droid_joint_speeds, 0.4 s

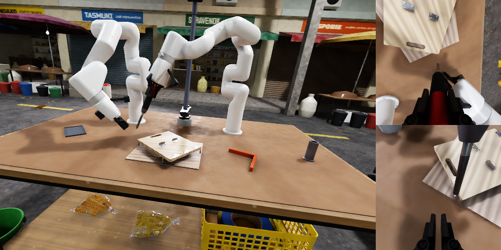R joints -21 7 17 134 31 67 -144, 409 -250 105, -32 53 -79, 86 51 -1, 8. L joints 41 -2 15 122 2 38 122, 366 -119 266, 21 -33 -92, 89 -32 32, 30. Camera 1171 141 391, -94 -9 -32, -12 99 7

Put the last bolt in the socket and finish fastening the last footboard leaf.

[-0.02, -0.72, -0.05, 0.20, -0.44, -0.08, 0.44, 0.55, -0.23, 0.22, -0.22, -0.50, 0.02, 0.68, -0.44, 0.83]
